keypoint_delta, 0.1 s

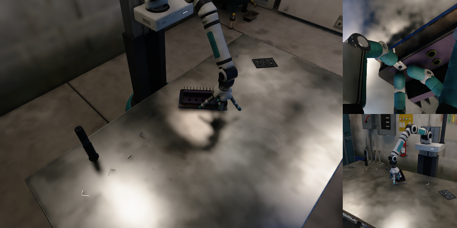R 261 936 865, 1 99 13, 7 -13 99, 23, tips 0 -19 130, 109 -35 133, 11 16 130, -12 15 131, -106 -34 135. Base. Camera 973, -1 76 65, 100 1 0

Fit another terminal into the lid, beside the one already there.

R501503501499500492500498506t500496503i504498496m502503502r498503502l493498494
